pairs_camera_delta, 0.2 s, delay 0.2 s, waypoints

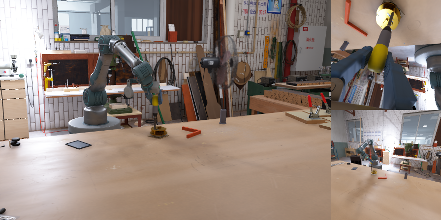R -69 -48 1737, 17 58 80, -97 -3 23, 33. Base. Camera 534, 1 -98 -22

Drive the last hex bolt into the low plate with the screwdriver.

position x=+0 y=+3 z=+1 rotation rx=-0.2 ry=+0.0 rz=+0.2 grip=-33 | base forward=+0 left=+0 turn_left=+0.0
